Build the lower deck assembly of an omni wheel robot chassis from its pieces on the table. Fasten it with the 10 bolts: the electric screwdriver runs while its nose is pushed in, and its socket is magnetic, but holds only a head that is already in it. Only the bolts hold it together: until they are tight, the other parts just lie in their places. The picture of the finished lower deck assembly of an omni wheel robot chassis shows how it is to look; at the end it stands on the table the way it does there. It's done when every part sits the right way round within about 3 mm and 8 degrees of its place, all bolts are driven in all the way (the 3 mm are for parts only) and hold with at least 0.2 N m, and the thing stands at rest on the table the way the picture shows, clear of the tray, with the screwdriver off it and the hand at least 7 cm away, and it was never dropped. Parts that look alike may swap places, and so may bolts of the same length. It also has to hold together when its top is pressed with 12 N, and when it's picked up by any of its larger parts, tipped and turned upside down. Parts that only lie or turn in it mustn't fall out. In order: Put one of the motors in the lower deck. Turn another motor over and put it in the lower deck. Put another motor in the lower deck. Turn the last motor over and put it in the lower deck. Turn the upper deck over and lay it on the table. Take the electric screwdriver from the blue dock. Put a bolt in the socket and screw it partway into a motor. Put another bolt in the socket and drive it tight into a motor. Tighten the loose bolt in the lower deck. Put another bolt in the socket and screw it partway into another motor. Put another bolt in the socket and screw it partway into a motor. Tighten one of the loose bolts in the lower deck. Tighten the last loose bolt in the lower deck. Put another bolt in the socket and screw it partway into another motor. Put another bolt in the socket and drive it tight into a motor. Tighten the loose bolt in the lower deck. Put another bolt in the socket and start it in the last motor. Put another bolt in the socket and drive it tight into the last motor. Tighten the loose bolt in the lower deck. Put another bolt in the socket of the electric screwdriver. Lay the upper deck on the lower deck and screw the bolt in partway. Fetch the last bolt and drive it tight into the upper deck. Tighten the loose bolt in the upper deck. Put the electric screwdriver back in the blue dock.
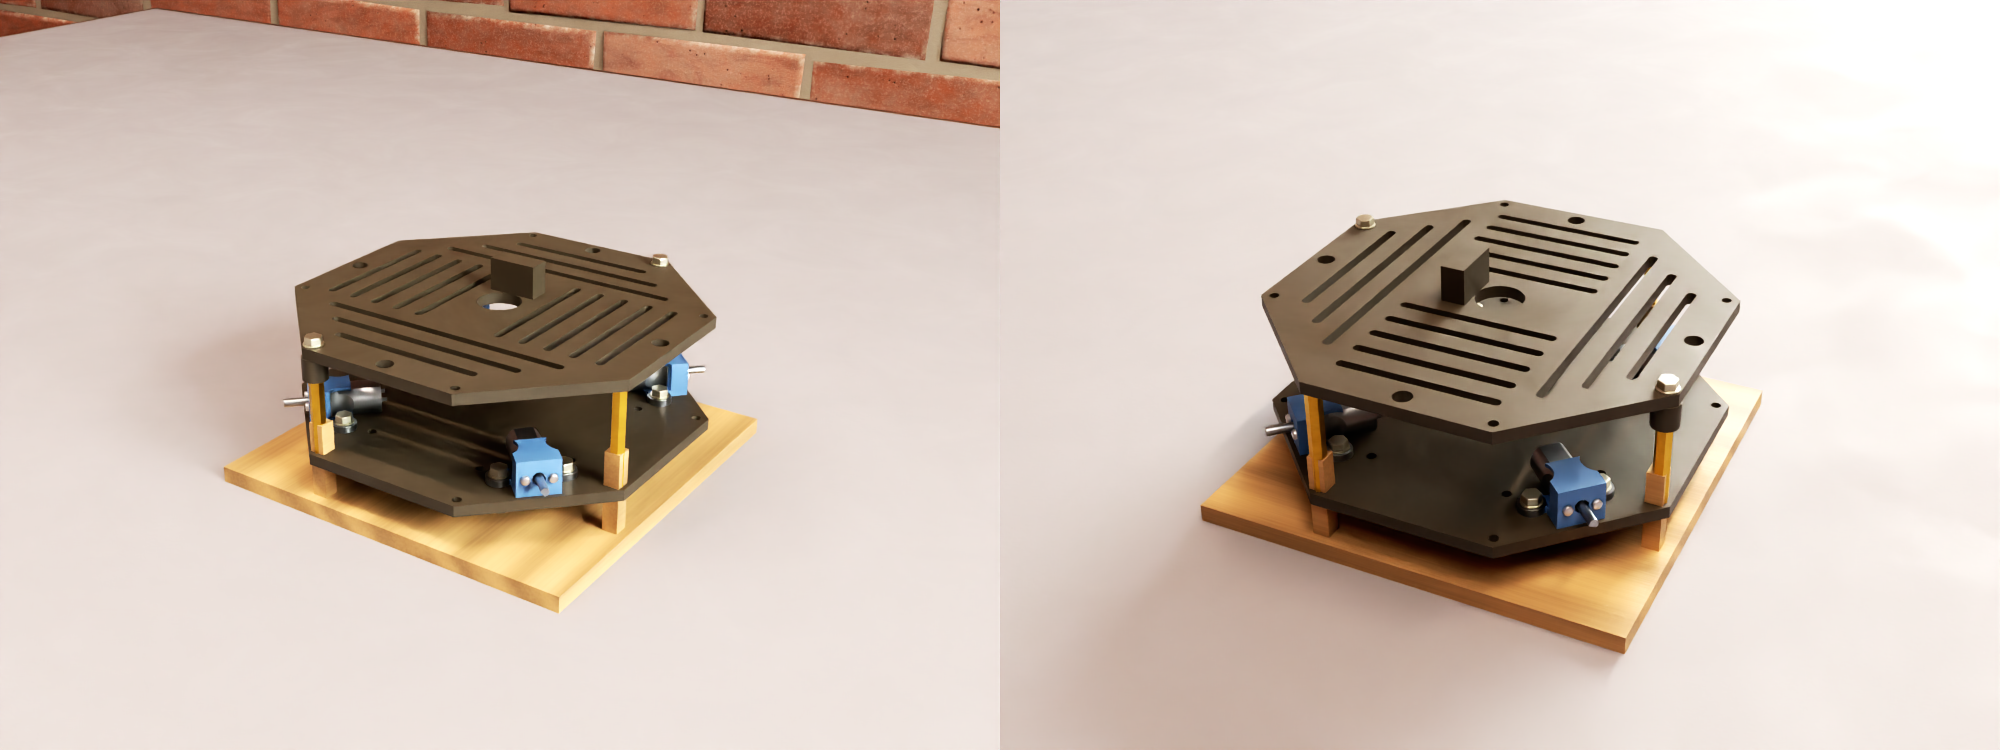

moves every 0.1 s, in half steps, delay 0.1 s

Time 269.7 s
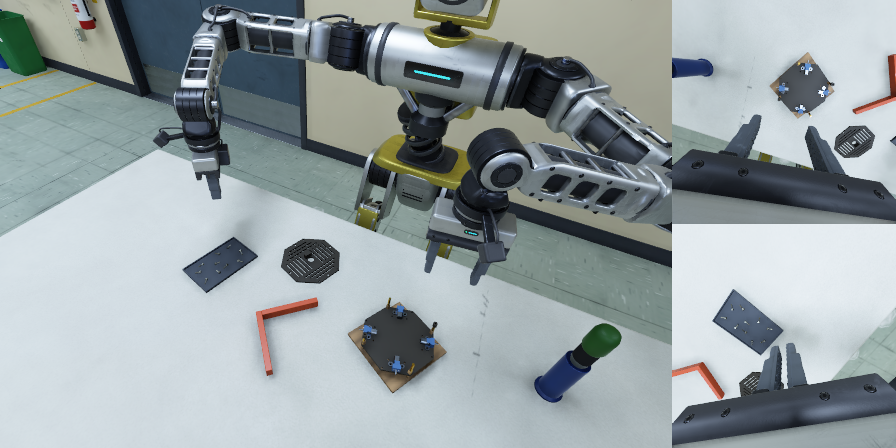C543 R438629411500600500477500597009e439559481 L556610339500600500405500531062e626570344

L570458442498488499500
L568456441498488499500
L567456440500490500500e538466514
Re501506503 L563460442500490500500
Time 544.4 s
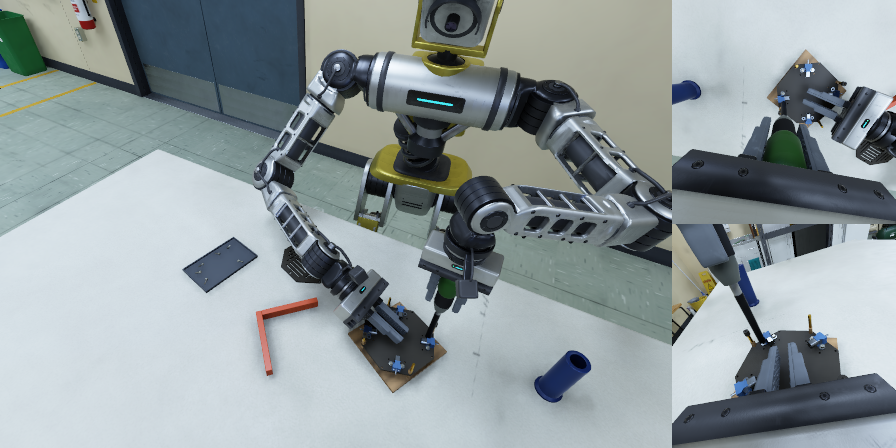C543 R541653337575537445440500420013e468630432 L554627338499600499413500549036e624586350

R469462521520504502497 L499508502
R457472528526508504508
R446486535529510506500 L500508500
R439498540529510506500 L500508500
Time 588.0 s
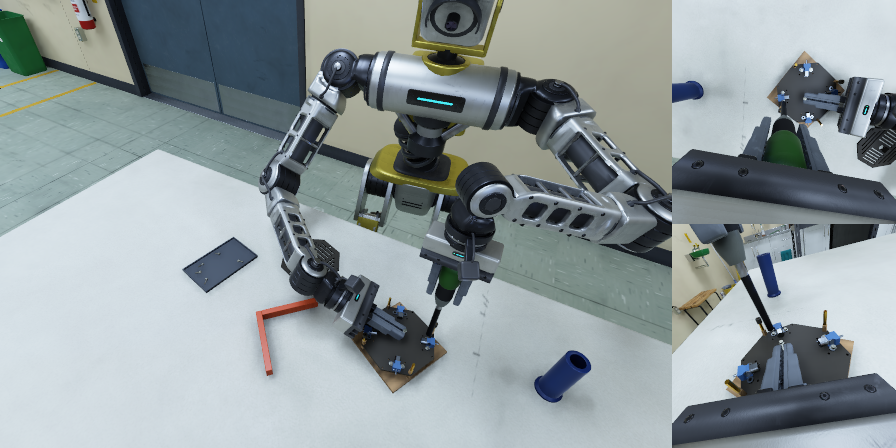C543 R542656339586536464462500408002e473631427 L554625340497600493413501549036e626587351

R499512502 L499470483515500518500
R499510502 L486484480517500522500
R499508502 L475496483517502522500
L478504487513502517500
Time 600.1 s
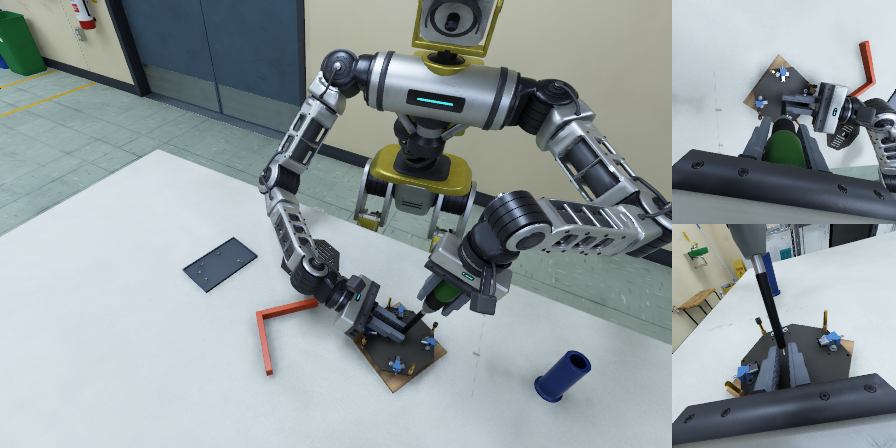C543 R542656339586537464461500408013e473631427 L549625336475596509416474547036e629592352

L501468505498500492500
L494472529495500485500
L488484558490500478500
R496502502 L483498567489500475500
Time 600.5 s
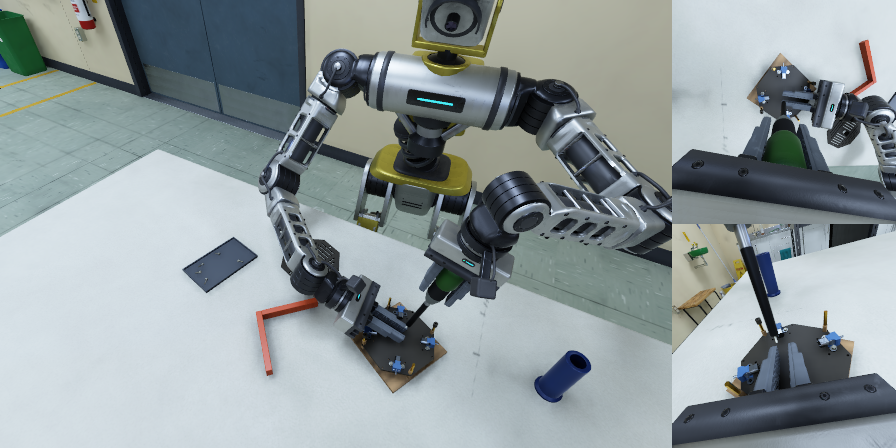C543 R542656339586537464461500408013e473631427 L549620339481598507414480548036e626588351

R496494502 L482512557489500475500
L487522537494500483500
R500494500 L492526516498500492500
L497520505
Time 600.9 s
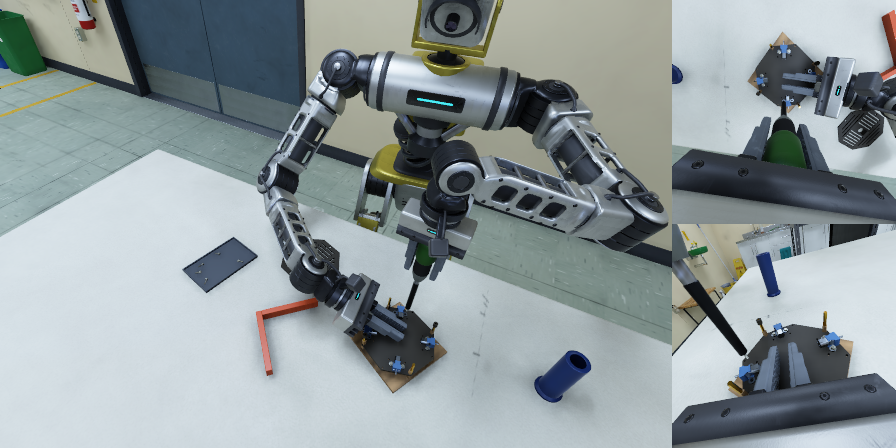C543 R541655339586538465461501408013e472630427 L545622351498600499413499549036e616586350

R500500500 L499508502500500500500
hold
hold
Re491492495
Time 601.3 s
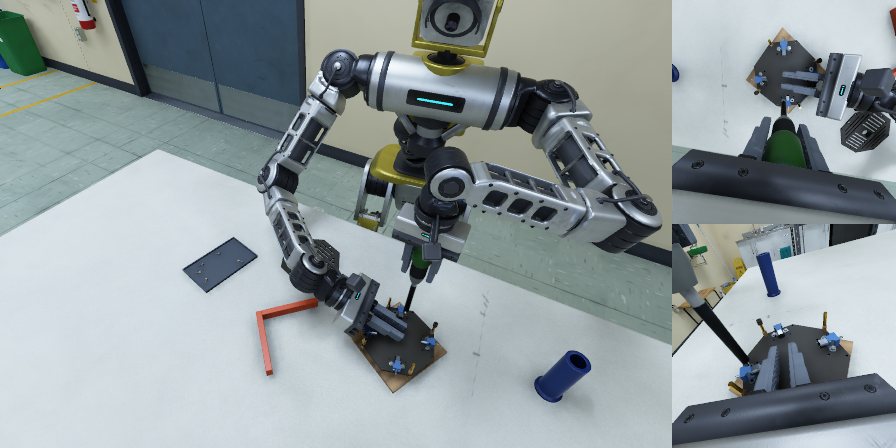C543 R541655339585538465461501408013e472630427 L545625351499600499413500549036e615587350

hold
hold
hold
hold
hold
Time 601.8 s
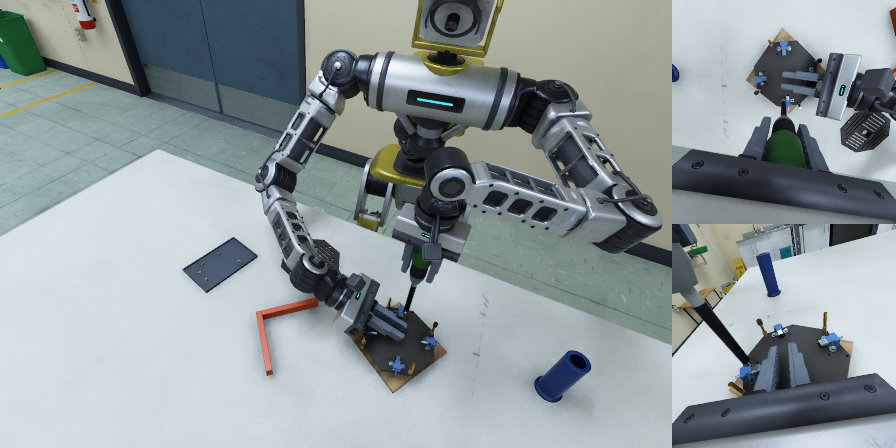C543 R542655339585538465462501408013e471629427 L545625351499600499413500549036e615587350

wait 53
L501500498
L501502498
L501504498
L500506500
hold
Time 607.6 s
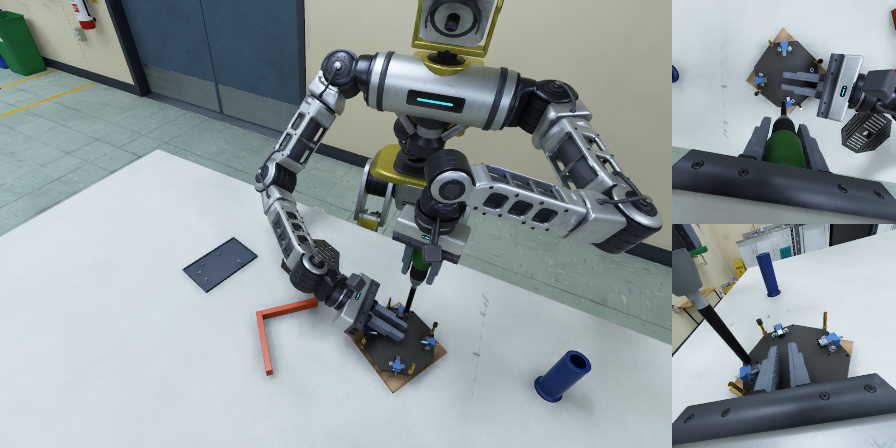C543 R542655339585538465461501408013e471629427 L545626351499600499413500549036e615588350

L502502501
L500502500
L500502500
L499502502
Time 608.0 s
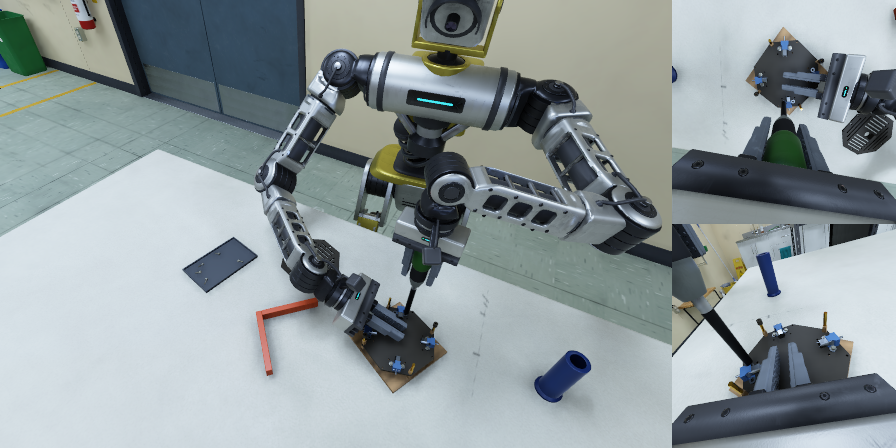C543 R542655339585538465461501408013e471629427 L545627351499600499413500549036e616588350

hold
L499500502
L500502500
hold
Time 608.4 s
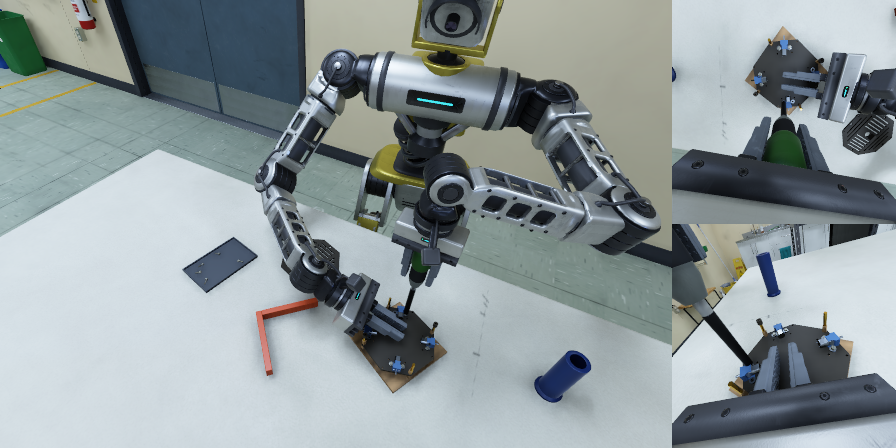C543 R541655339585538465461501408013e470629427 L545627351499600499413500549036e616588350

hold
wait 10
R497494501
R488478504 L500502500
R472464511501500505497 L500504500
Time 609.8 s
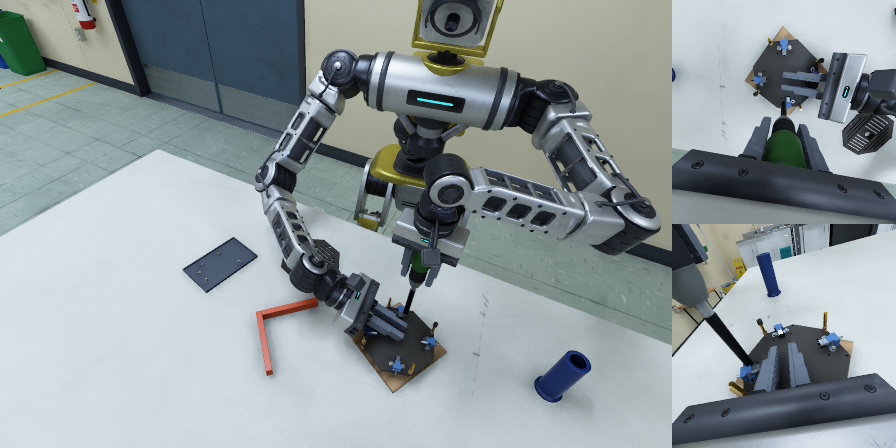C543 R541655339585538465461501408013e470629427 L545627351499600499413500549036e616589350

R454460522506498517508 L500506500
R437468532508498526500 L500508500
R421486541510498527500 L500508500
R410502549511498528500 L500508500
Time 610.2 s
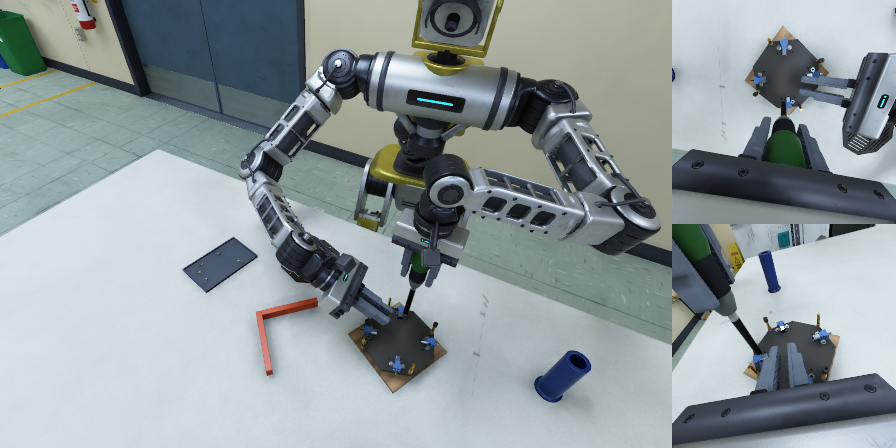C543 R532647344580549466462499408011e460621429 L545628351499600499413500549036e616589350

R406508551510498530500
R406508551510498530503 L501508498
R405508553510498530500
R404508552511498532497
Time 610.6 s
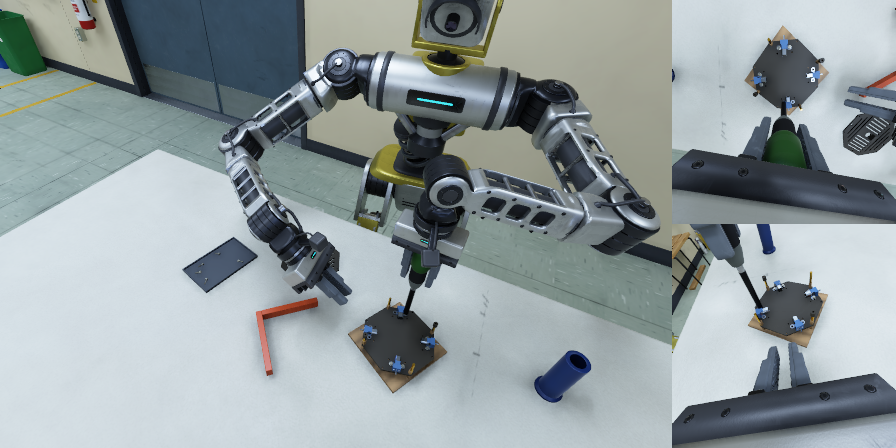C543 R511648355568568471463498407014e449612438 L545628351499600499413500549036e616589350

R404506552511496532500 L502508501
R404506552512496531500
R404506552512498531500
R404506552512498531500
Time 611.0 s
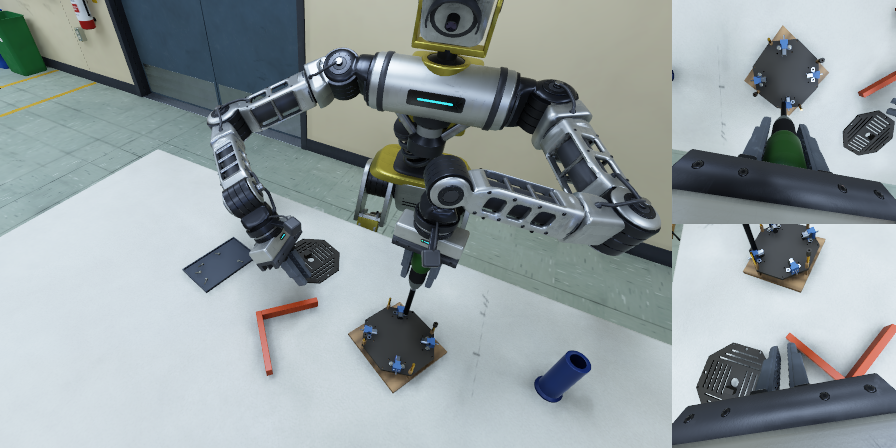C543 R487649368547586480465497406011e441600450 L545628351499600499413500549036e616589350

R404506552512496531500
R404504552512496531503
R404504552512498531500
R403504553512498531497
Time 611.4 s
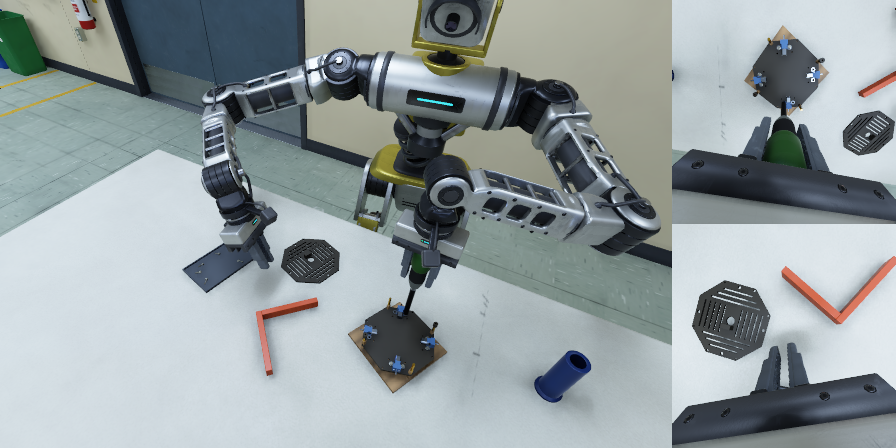C543 R468650379529595487468497405013e438595456 L545628351499600499413500549036e616589350

R403504553512498531500
R407504549511498528500
R418506544511498525500
R437514535509498520500
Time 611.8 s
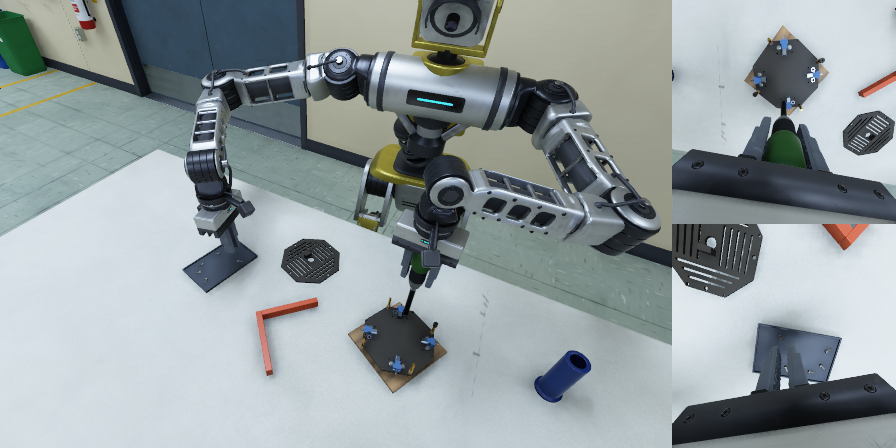C543 R446651390507600496469498405010e437589464 L545628351499600499413500549036e616589350

R468526518506498513500
R491528504
R501514498502500501503
R501504498
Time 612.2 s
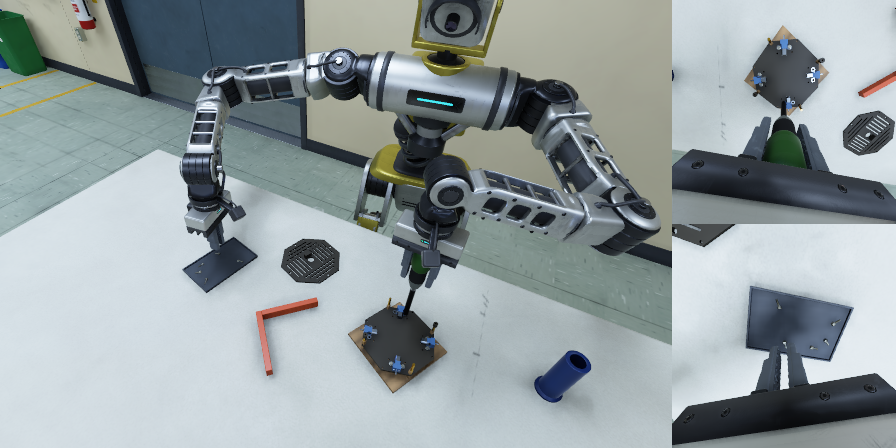C543 R438656395497600501471500404011e437589466 L545628351499600499413500549036e616589350

R501500498500500500497 L500500500
R500500500 L500498500
hold
hold
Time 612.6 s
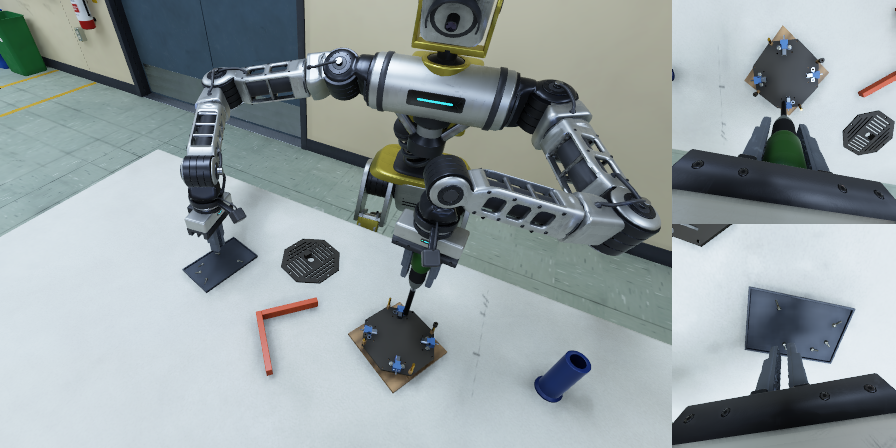C543 R438656395497600501471500404010e437589466 L545628351499600499413500549036e616589350

hold
hold
R500500500500500500503
hold
R500500500500500500497
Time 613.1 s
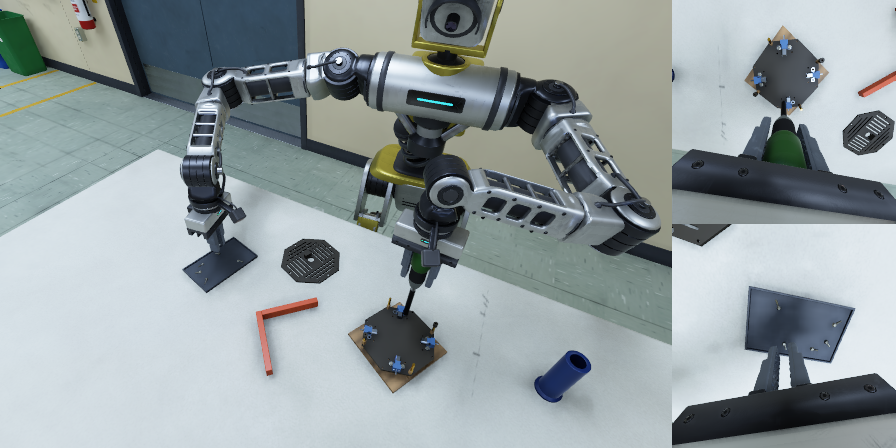C543 R438656395497600501471500404013e437589466 L545628351499600499413500549036e616589350

hold
hold
Re502512504 Le501488498
hold
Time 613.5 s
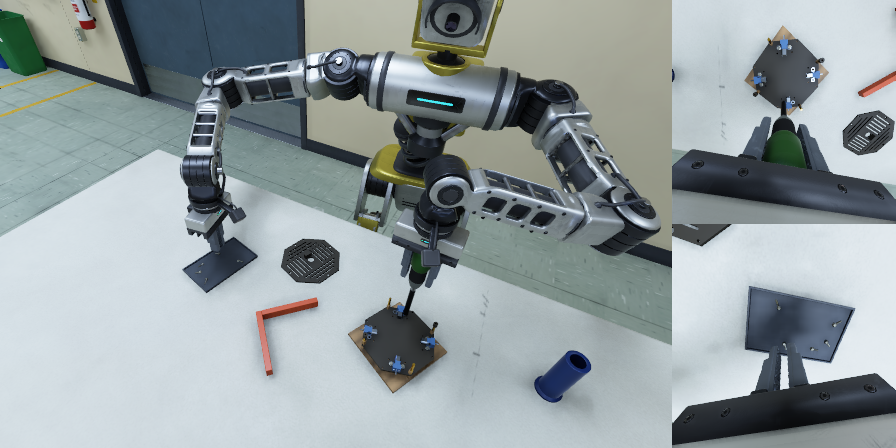C543 R438656395497600501471500404011e437589466 L545628351499600499413500549036e616589350

hold
R499500497499500502503
hold
R500500500500500500497
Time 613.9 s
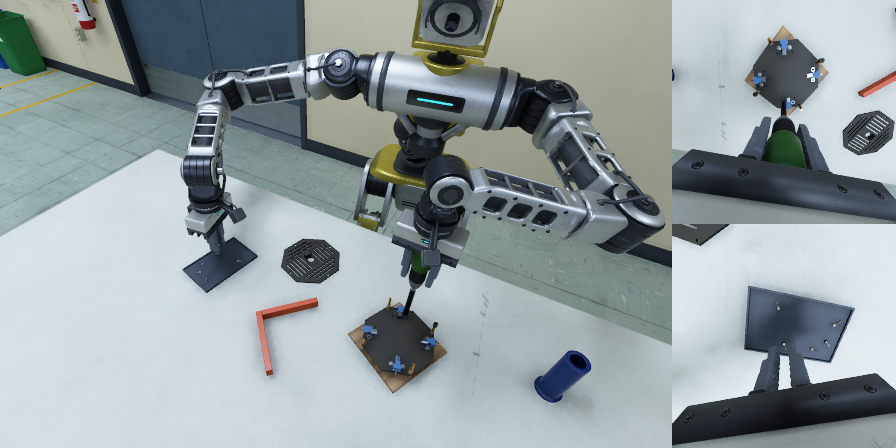C543 R438656395496600501471500404014e438591466 L545628351499600499413500549036e616587350

hold
hold
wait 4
R500500500500500500503
hold
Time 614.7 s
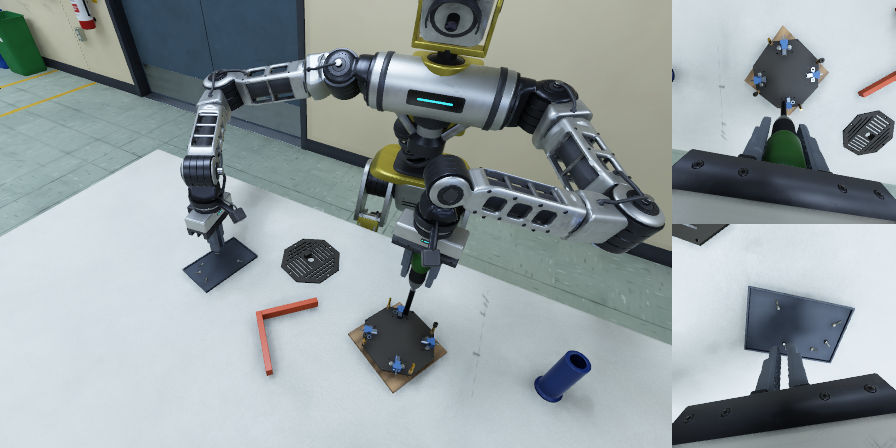C543 R438656395496600501471500404011e438591466 L545628351499600499413500549036e616587350

R500500500500500500497
hold
hold
R500500500500500500496
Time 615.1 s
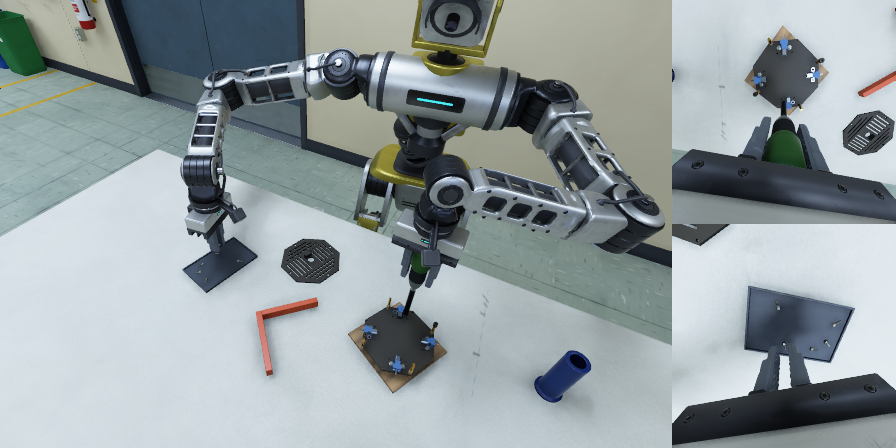C543 R438656395496600501471500404014e438591466 L545628351499600499413500549036e616587350

R500500500500500500508
hold
hold
R500500500500500500497
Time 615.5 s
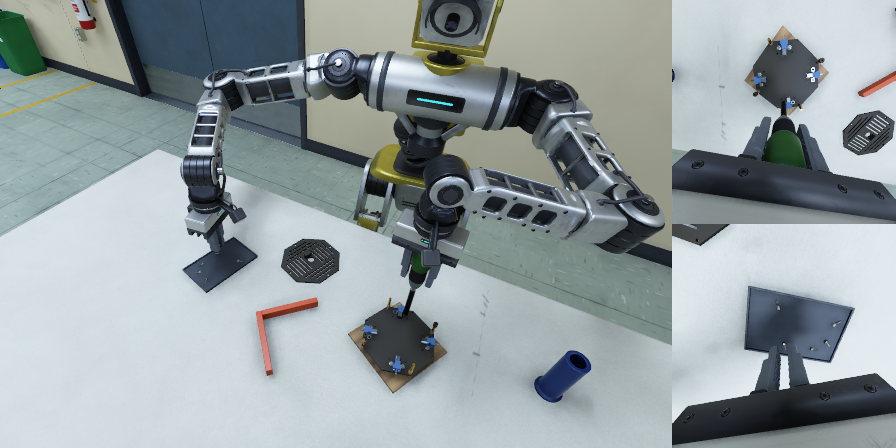C543 R438656395496600501471500404012e438591466 L545628351499600499413500549036e616587350

hold
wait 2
R500508500
R503520499500496500500
R503526499500494500500
